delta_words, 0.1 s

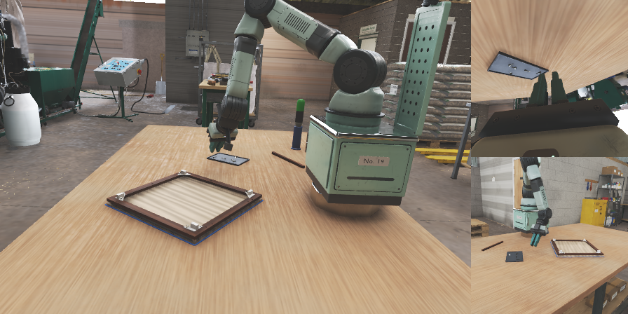R -59 320 1157, -28 76 58, -90 0 -43, 13. Camera 396, 2 29 96, 100 -5 0

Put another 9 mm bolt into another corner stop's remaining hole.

R right 11 up 1 away 17 tipaway 2 cw 9 tipleft 1
